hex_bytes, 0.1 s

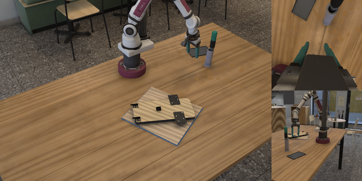R 328 922 1399, 15 95 26, 66 10 -75, 55. Camera 1045, 0 65 76, 100 0 0

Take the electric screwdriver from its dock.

8DA85E7BC7A58AA81B516
